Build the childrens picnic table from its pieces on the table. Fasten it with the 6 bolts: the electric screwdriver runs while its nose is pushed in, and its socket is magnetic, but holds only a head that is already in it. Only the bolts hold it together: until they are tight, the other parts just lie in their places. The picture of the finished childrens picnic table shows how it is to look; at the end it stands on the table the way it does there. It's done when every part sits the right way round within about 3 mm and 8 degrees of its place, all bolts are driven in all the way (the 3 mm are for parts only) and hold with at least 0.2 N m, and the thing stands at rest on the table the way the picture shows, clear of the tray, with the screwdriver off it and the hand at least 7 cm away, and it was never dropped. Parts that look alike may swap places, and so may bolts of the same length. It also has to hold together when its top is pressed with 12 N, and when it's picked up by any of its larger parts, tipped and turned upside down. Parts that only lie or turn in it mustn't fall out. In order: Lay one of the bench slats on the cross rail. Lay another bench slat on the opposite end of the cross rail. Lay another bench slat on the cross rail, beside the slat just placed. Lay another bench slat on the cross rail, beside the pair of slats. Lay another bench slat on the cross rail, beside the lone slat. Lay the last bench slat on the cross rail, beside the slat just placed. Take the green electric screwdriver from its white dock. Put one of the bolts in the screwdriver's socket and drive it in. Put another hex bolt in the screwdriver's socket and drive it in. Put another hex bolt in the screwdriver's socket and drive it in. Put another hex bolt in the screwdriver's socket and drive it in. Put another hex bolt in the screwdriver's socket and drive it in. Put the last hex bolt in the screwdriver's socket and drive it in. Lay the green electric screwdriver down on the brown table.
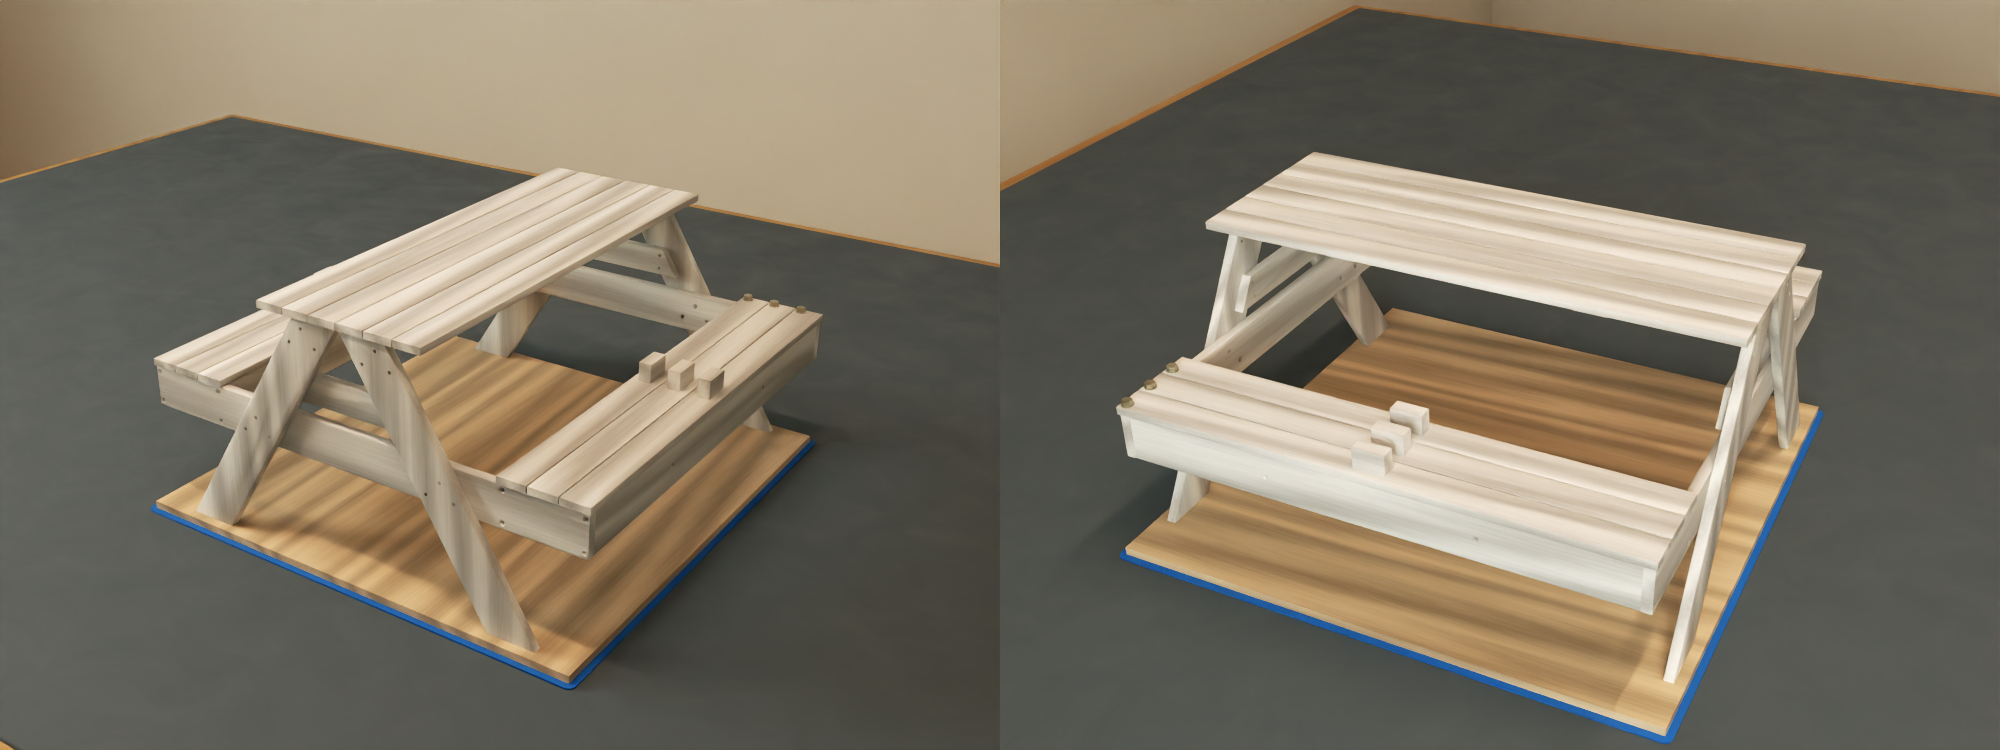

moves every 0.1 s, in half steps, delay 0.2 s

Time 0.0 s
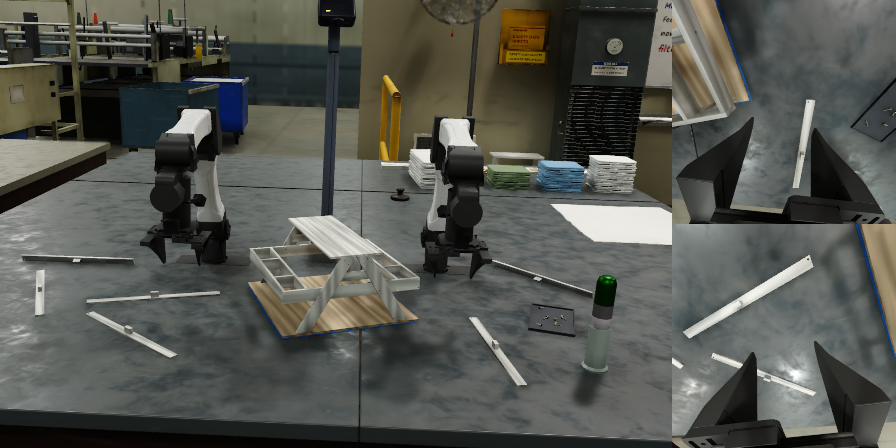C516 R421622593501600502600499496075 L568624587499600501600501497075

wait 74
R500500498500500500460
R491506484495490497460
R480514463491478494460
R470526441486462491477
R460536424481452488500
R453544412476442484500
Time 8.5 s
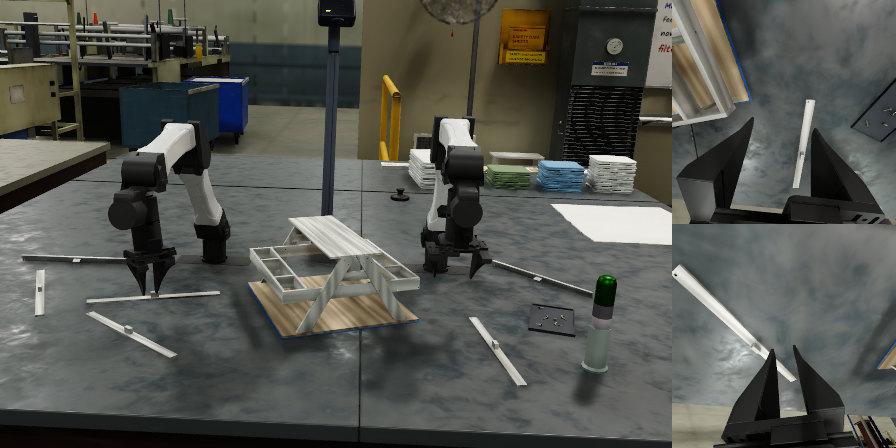C516 R406634568521597485581492558024 L568624587499600501600501497075

R473532450482468493500
R482530463487478495500
R490522473491488496500
R494514483
hold
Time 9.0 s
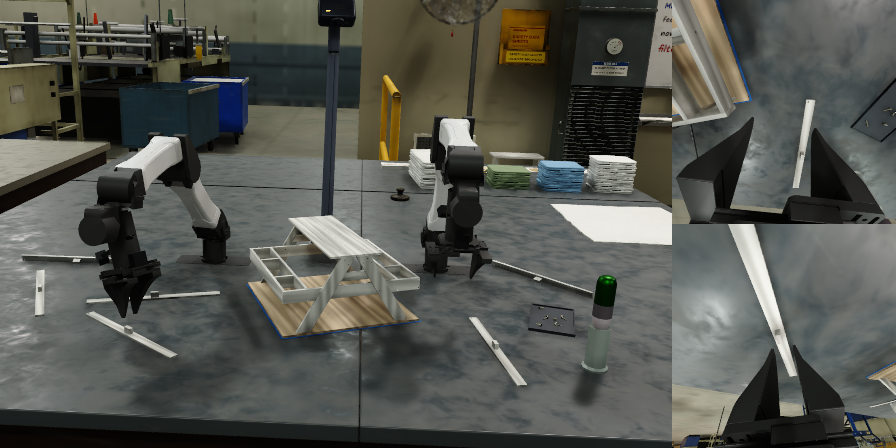C516 R401639559530593479565497576024 L568624587499600501600501497075

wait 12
R496508491498498498495
R496514491
R494522493
R497532495500500498497
R498544502
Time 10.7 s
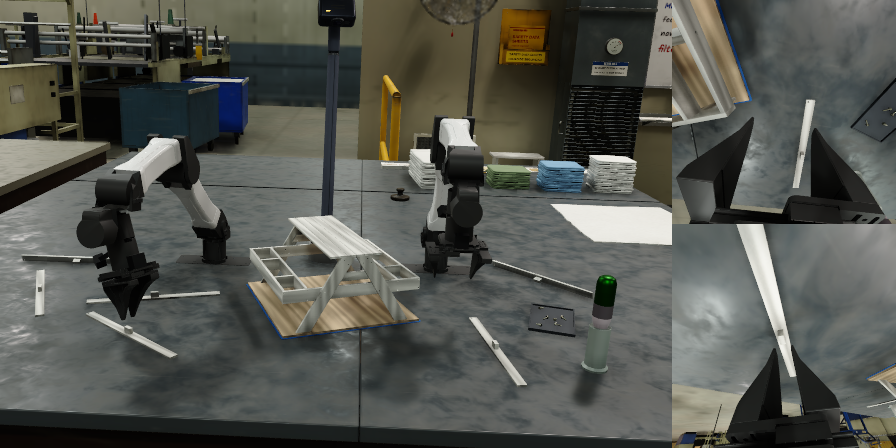C516 R401640558530593478564497577019 L568624587499600501600501497075

R503546504505500497500
R507544505
R504534501504502499500
R502524502
hold
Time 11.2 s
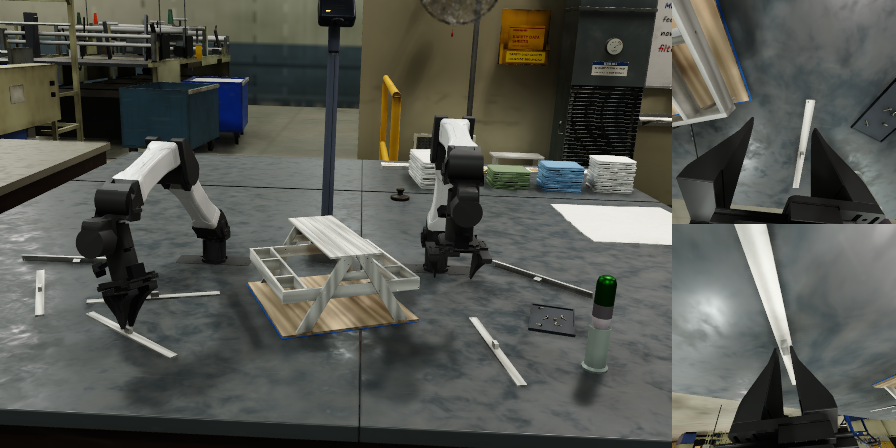C516 R401646558530593479564497577016 L568624587499600501600501497075

R503516504504500497495
hold
R506516501504500499497
R504514501
R500514500502500500497
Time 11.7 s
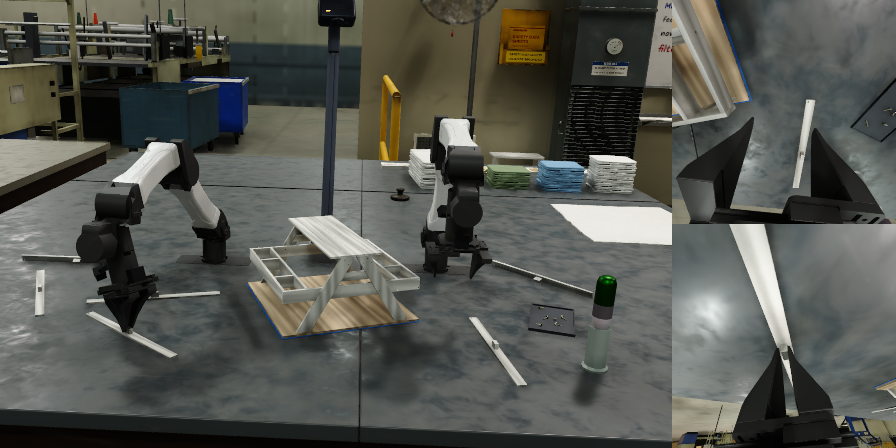C516 R401646558530593479564497576007 L568624587499600501600501497075

hold
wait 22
R506504501
R514486499504502499500
R532464497506504499500
R556444497508506500500
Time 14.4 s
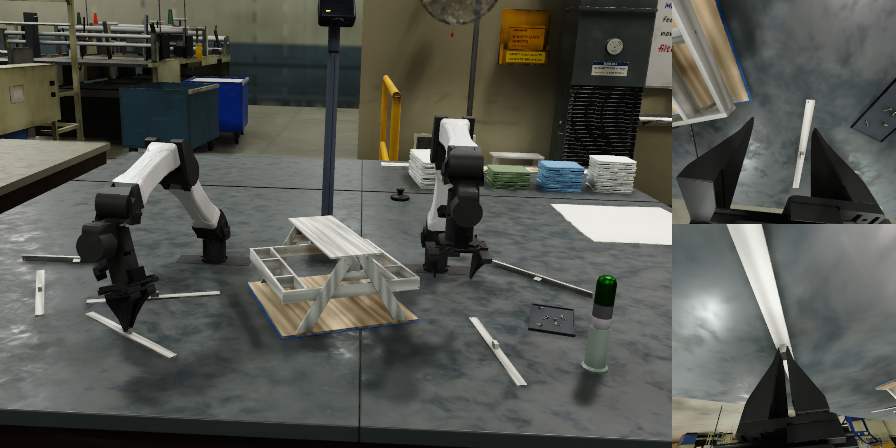C516 R402646558530593479565496576006 L568624587499600501600501497075

R567444498508508500500
R562456506506508501500
R553466510506510501500
R549458512505510503500
R560442514503512504500
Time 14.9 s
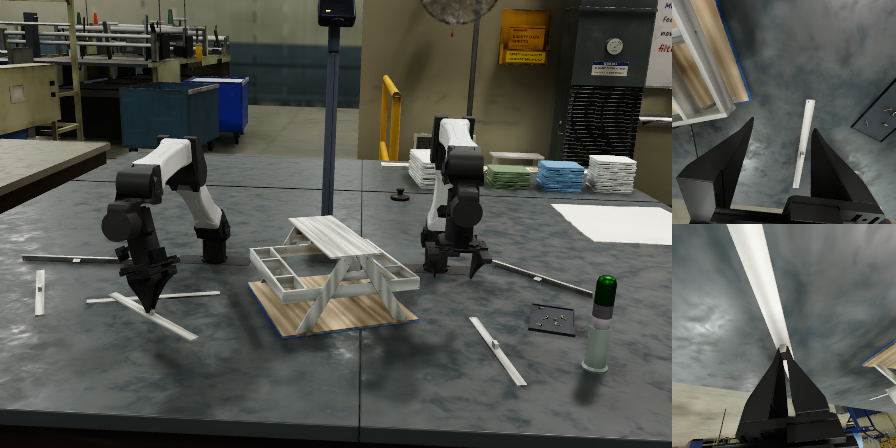C516 R415635558530594483569491572006 L568624587499600501600501497075

R582430520503514504500
R600424529503518504500
R605424534503522504500
R600430539503524504500
R598434541502524502500
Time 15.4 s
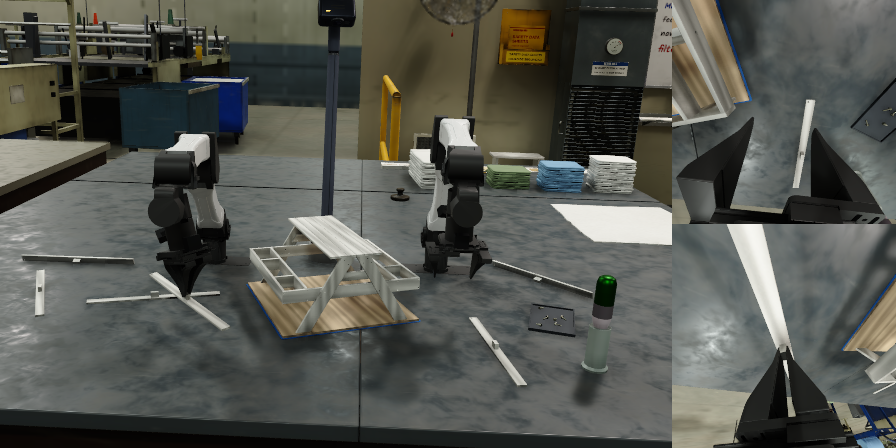C516 R435625564527595486577487562006 L568624587499600501600501497075

R597436545500526502500
R598436547498526502500
R598434551496526501500
R600434551495526497500
R596432552493526495500
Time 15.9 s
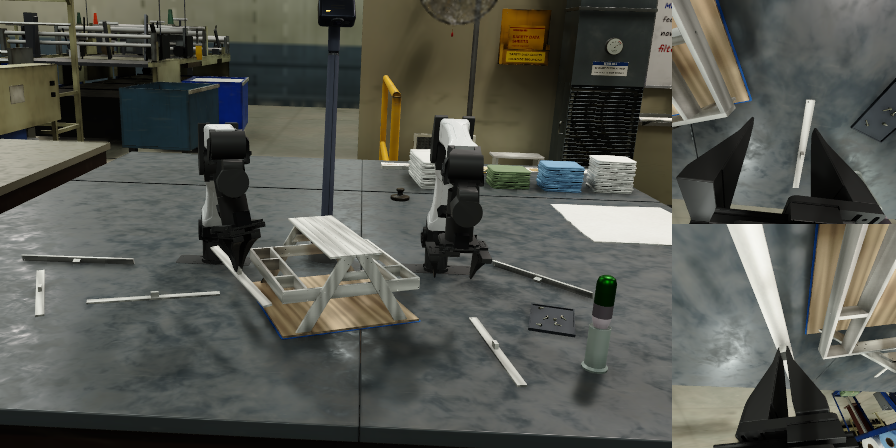C516 R463614575523596484589486542006 L568624587499600501600501497075

R592428552491524494500
R589428557490522492500
R585428558488520490500
R583432558488518490500
R587434558487516488500
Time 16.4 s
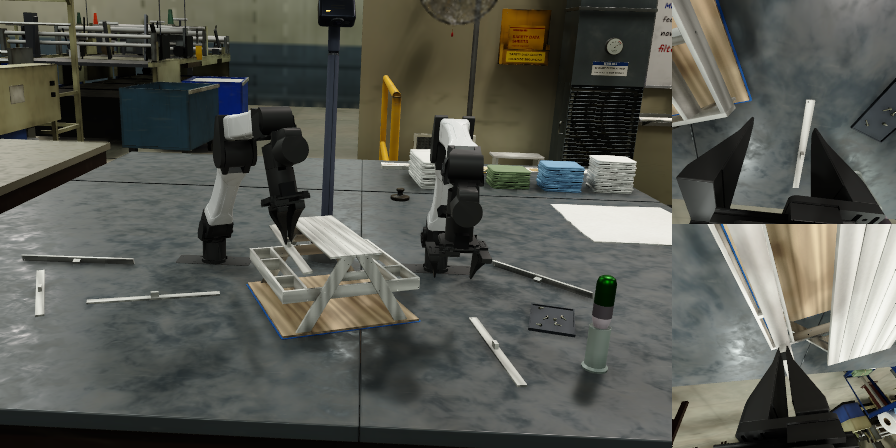C516 R484603586524594476595483528006 L568624587499600501600501497075

R593446556489512488500
R596466560492508489500
R600488559493504493500
R600508559493500497500
R599526555492496502500
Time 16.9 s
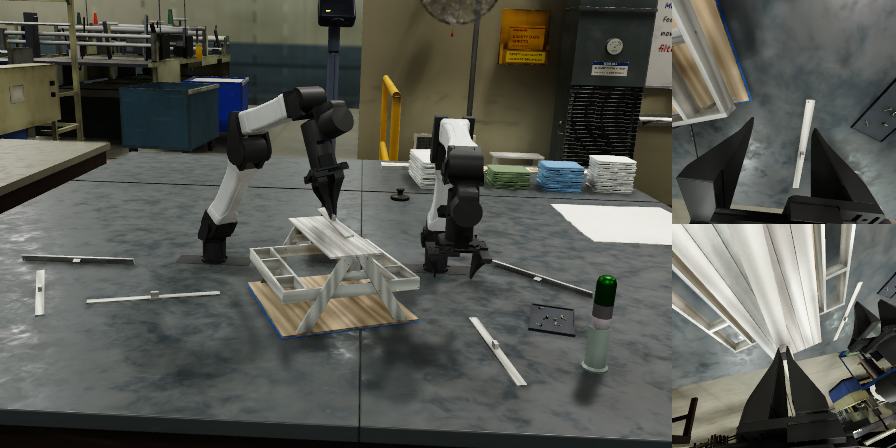C516 R509595601530590468595476522006 L568624587499600501600501497075

R593546554493492507500
R578566549497490515500
R560582543498488521500
R538586535501488522500
R518576527501490522500
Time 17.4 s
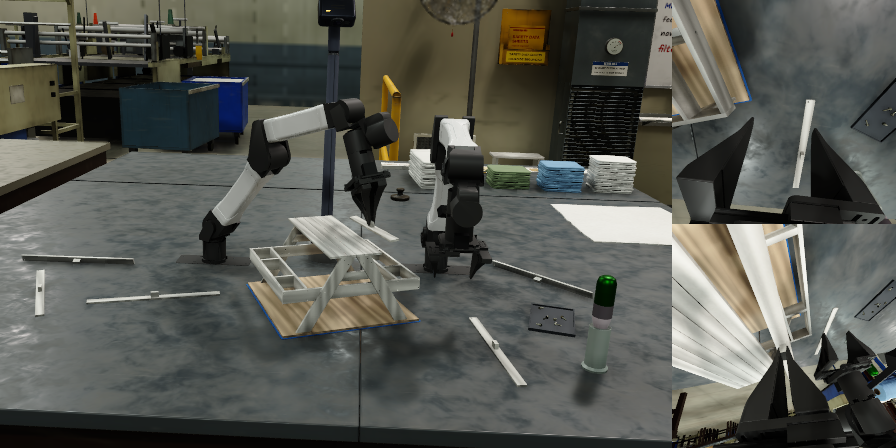C516 R526606613525591468594485529006 L568624587499600501600501497075

R502556522502492518500
R491538514501494514500
R488524511
hold
hold
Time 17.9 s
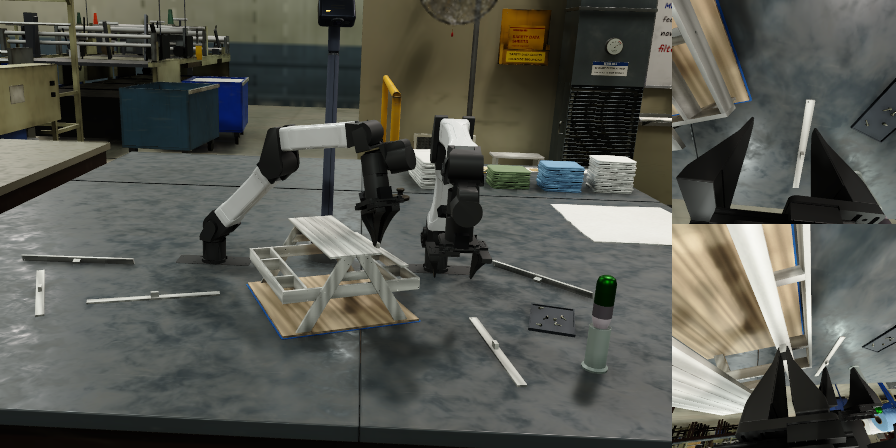C516 R526619618513595472594497534006 L568624587499600501600501497075

hold
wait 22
R504482501496498493500
R503486504
R504490507498498492500
R503492505500498492500
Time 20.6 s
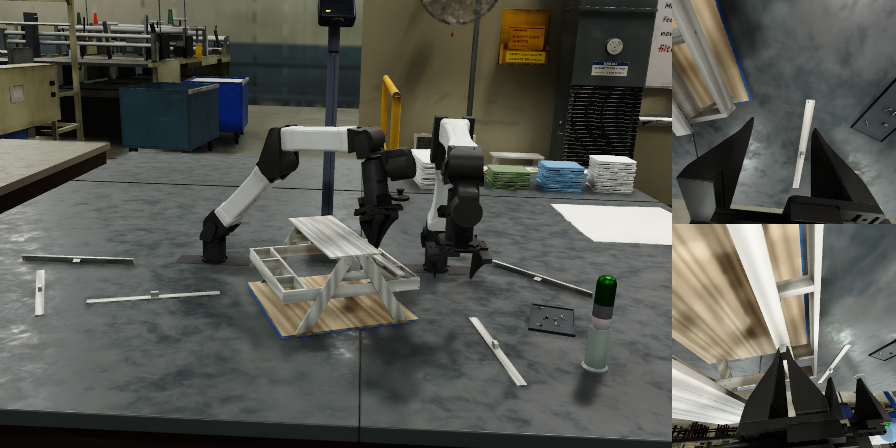C516 R526619618514595472594496534006 L568624587499600501600501497075

R505492505
hold
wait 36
R502488502
R502498502500500498500
R503506504500498502500
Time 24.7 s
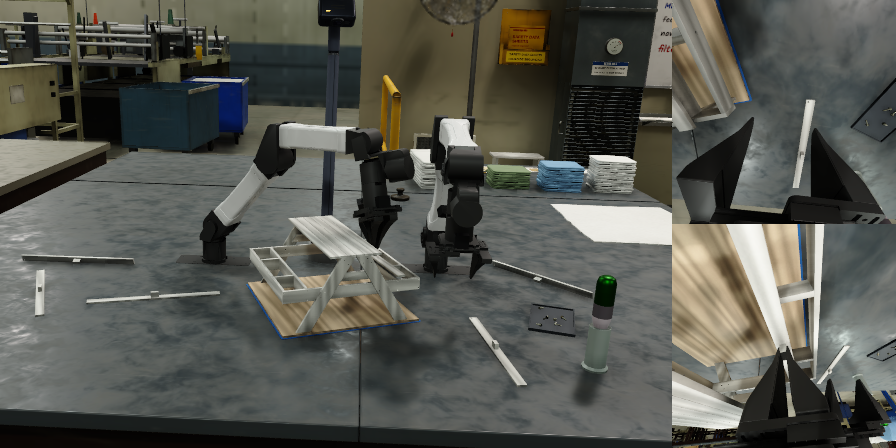C516 R526620618515595472594495534006 L568624587499600501600501497075

R500510500502500502500
R502514500
R502516502503498504500
R500514500503500504508
R502510502502498502500
R504504501
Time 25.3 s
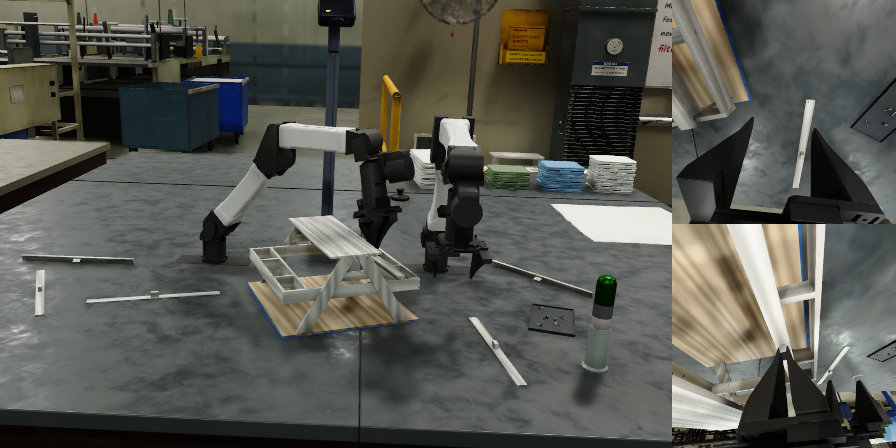C516 R526621618514595473594496534014 L568624587499600501600501497075

R502502502500500500500
R502500502
hold
R500494500500500498500
R500478500497500495500
R500468502496500493500
R498464500496500491500
R500464502
R500464502496498491500
R498460500494500491500
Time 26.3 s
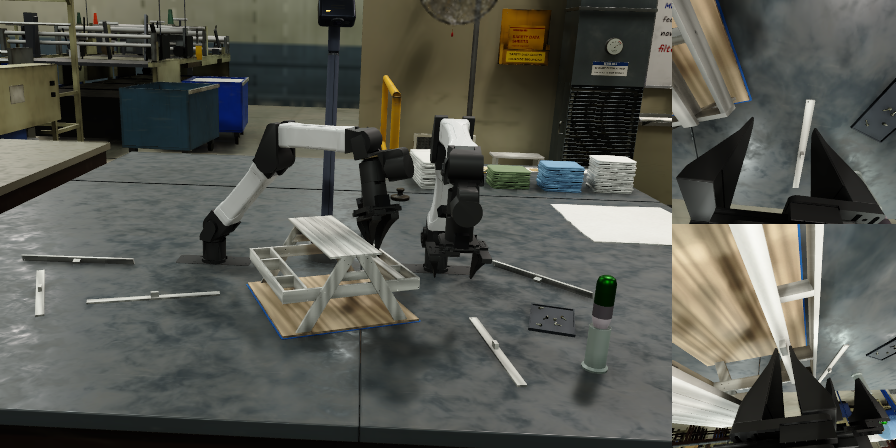C516 R526619618516595472594494534014 L568624587499600501600501497075

R499460504
R498466500496500493500
R498470500496500493500
R499470504
R498474502
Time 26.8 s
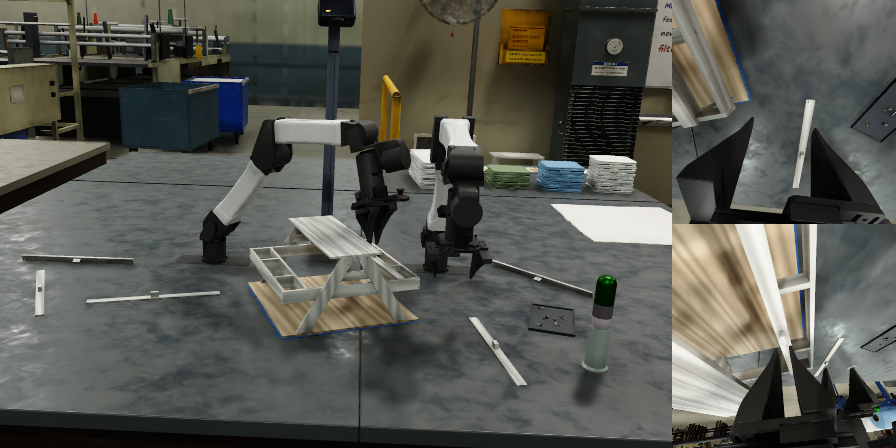C516 R526615618519593470594492534014 L568624587499600501600501497075

hold
hold
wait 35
R502480498497500495515
R508466490494498493500
R510448480492496489500
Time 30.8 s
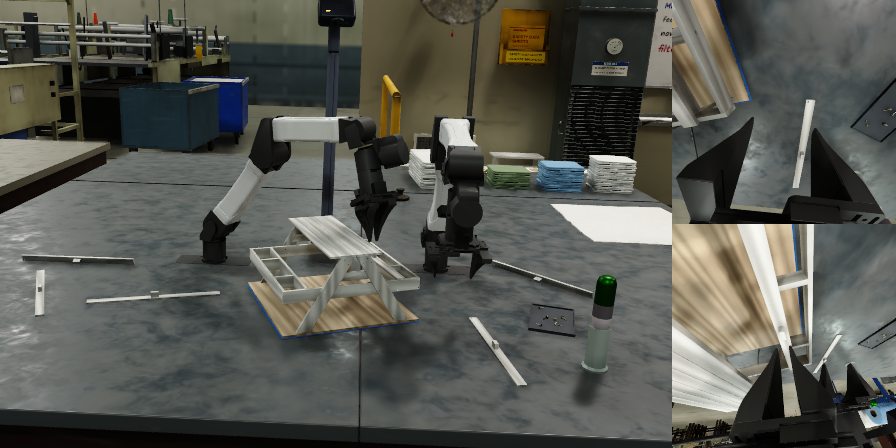C516 R525613618520593469593491534017 L568624587499600501600501497075

R500438461490492490500
R473446448489488498500
R444454444491484506500
R419464445494482511500
R404480450499482515500
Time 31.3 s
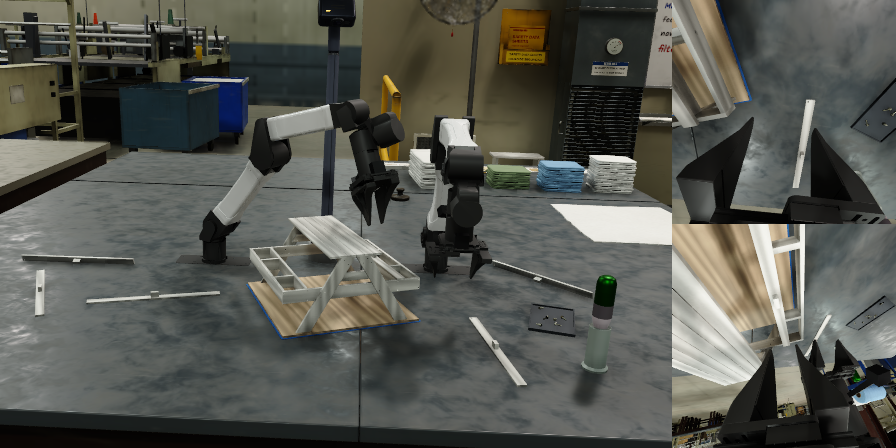C516 R523600611528588463591488541029 L568624587499600501600501497075

R395486458503482516500
R387484468505482515500
R386486472507484513500
R385498479510488510500
R389512484512492510500
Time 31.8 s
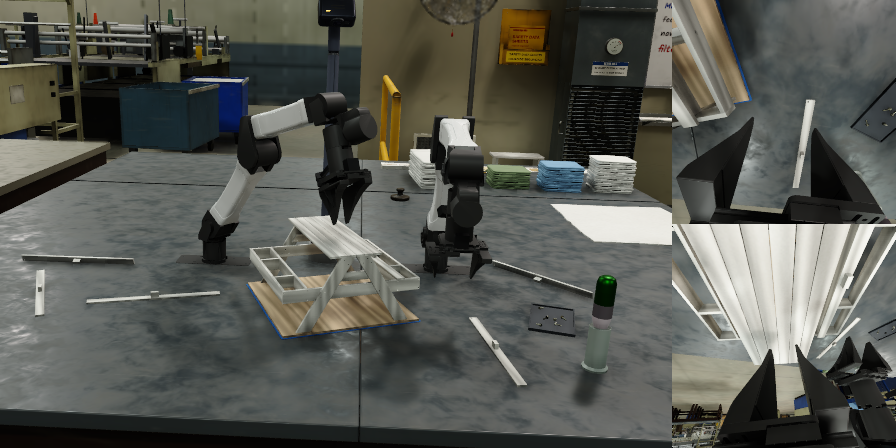C516 R501598599520592467585500553029 L568624587499600501600501497075

R392524493514494509500
R396530499516498507500
R397530507515500505500
R397528513515504503500
R395526517515506501500
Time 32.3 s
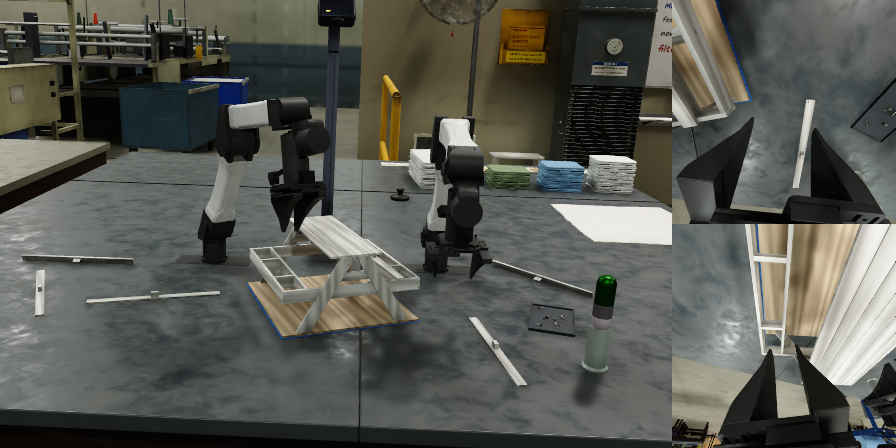C516 R471606596511598482583501556029 L568624587499600501600501497075

R394528520515510501500
R398532521514514499500
R400536521514518499500
R402542518515522501500
R411542514513522502500
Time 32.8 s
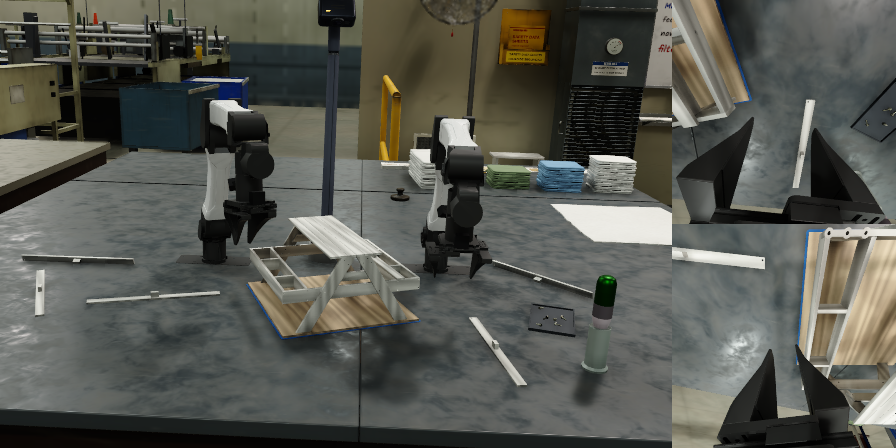C516 R448614600507600494587497548029 L568624587499600501600501497075

R429542511511520502500
R445540509511516502500
R451542510511514504500
R450550514515516505500
R443560520517522505500
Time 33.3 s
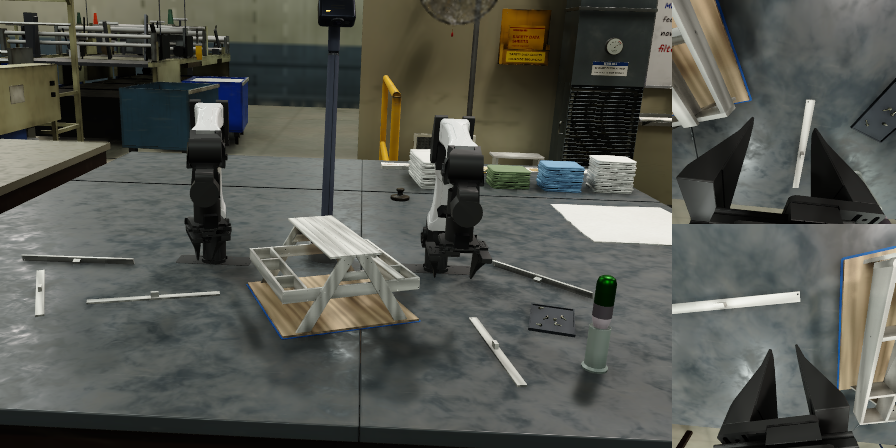C516 R430623603504600504595495532029 L568624587499600501600501497075

R439564523520526506500
R447558521518526507500
R459552519513520505500
R468542515511514504500
R478534511509510502500
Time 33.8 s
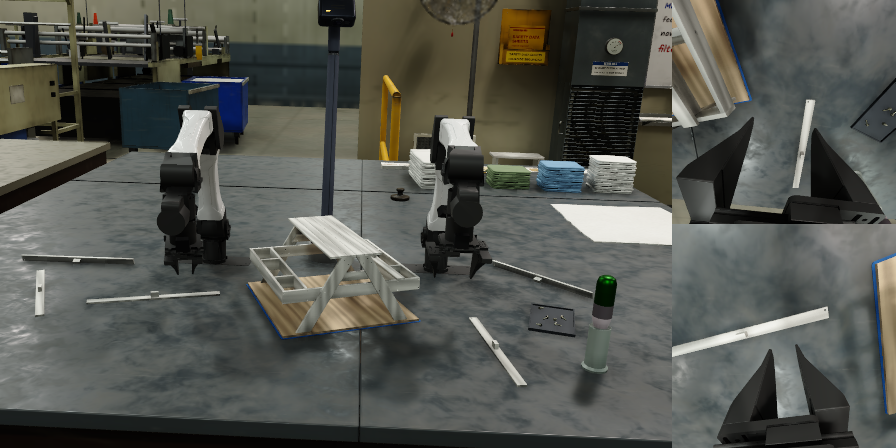C516 R418635608503599516599495513029 L568624587499600501600501497075

hold
hold
hold
hold
hold
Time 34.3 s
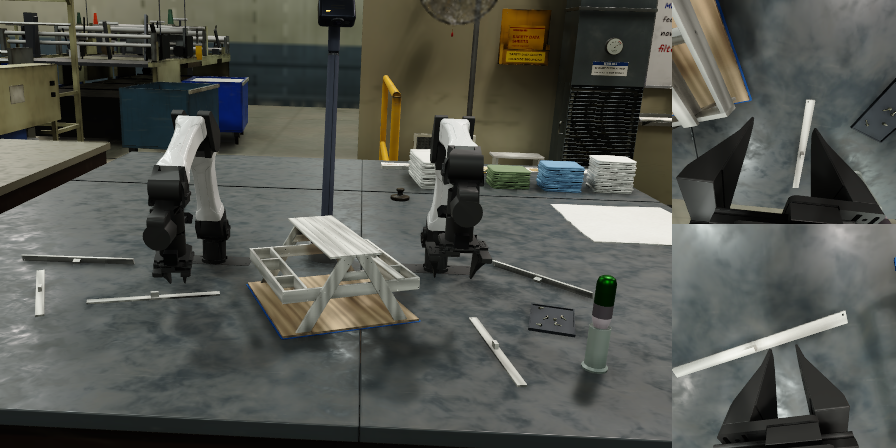C516 R415639609503598519600495509029 L568624587499600501600501497075

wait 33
R492510500496502501500
R484508499483500497500
R473504499468494494500
R468496494453490491500
R465490491443488491500
R462490494441488490500
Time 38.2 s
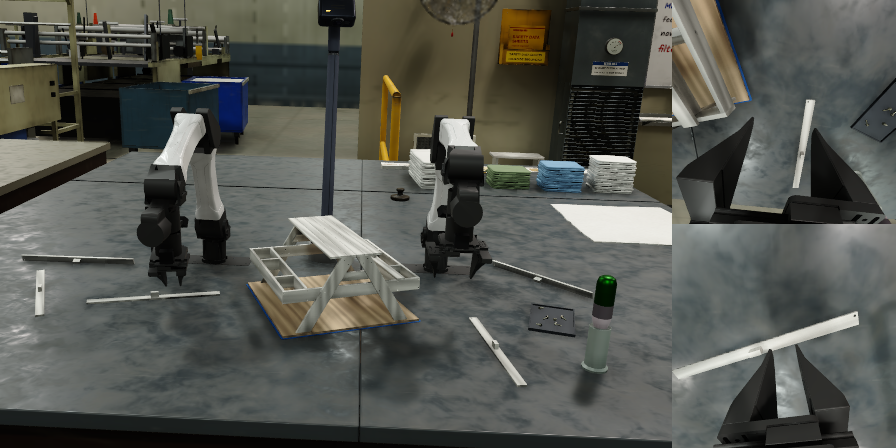C516 R409640609507600498599494514029 L568624587499600501600501497075

R465490497445488489500
R469490500449488492500
R477494499458490494500
R483500497467492497500
R491510494477496499500
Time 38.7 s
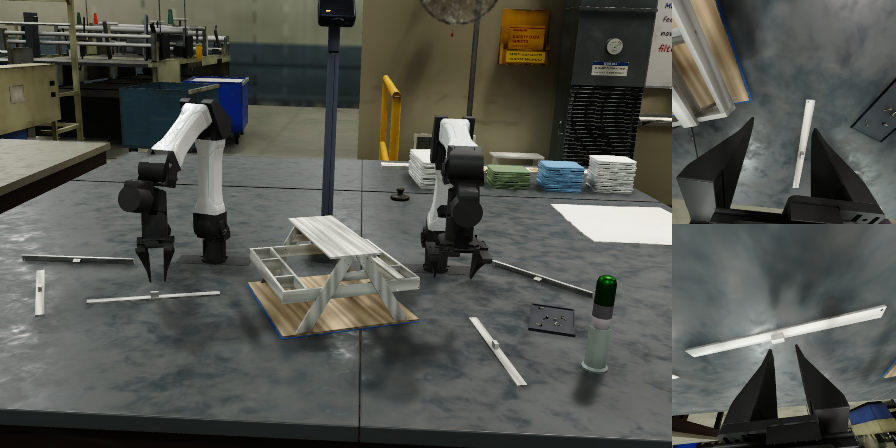C516 R402639608513591462597495523029 L568624587499600501600501497075

R495520497489498498500
R500524498
R502528498500500498500
R504532497
R504536497505502497500
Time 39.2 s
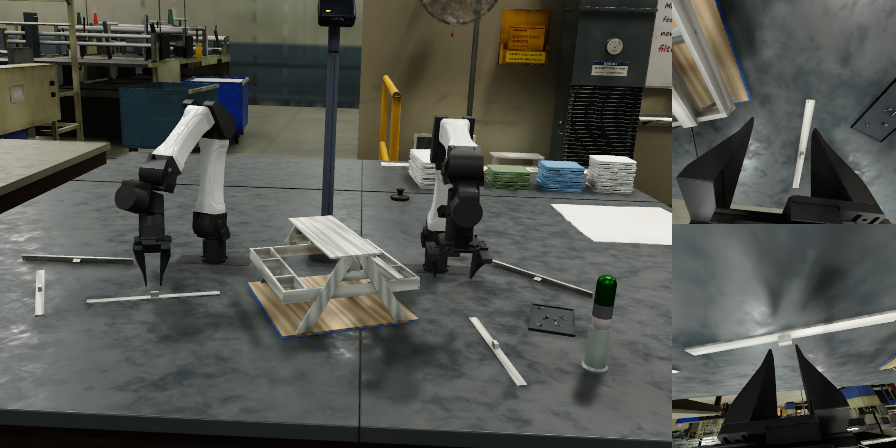C516 R401642607514587453597497525029 L568624587499600501600501497075

R504530499506502499495
R504520499
hold
hold
hold
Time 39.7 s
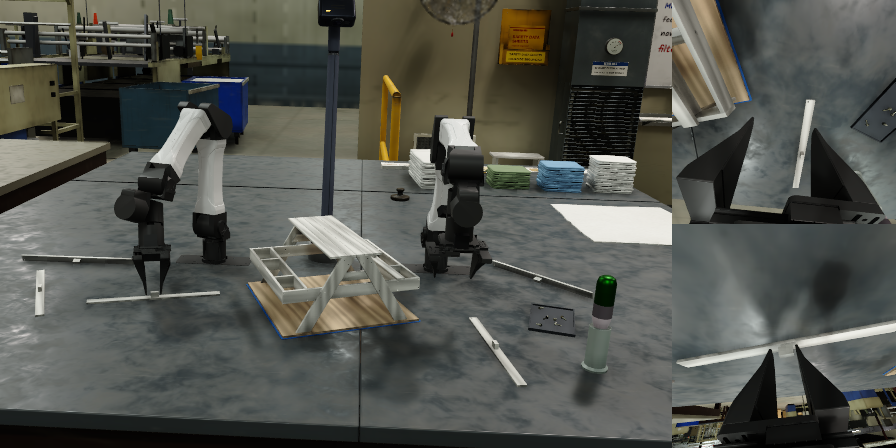C516 R401646606515588455597496525029 L568624587499600501600501497075

R502508502502500500495
hold
R500508502502502500495
hold
R502508502502500500495
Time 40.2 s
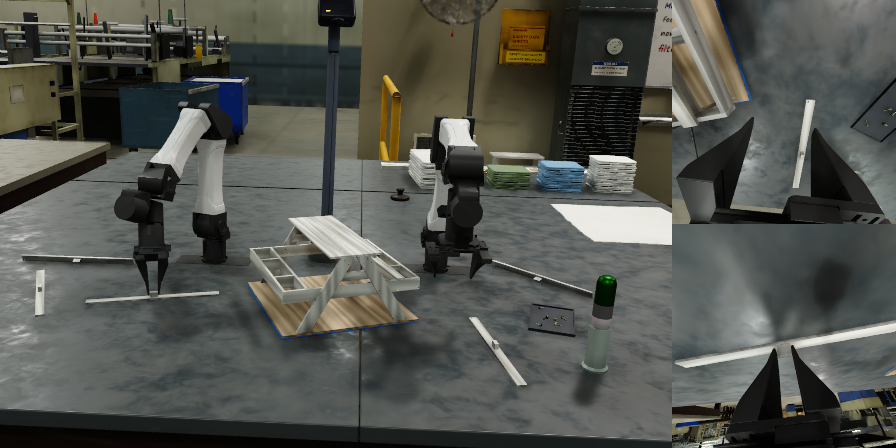C516 R401646606515588455597496525017 L568624587499600501600501497075

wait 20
R502502502
R505484495502494500500
R510466490502486500500
R521448481502474500500
R534442477504462499500
R548444476505452497500
R557450480507446496500
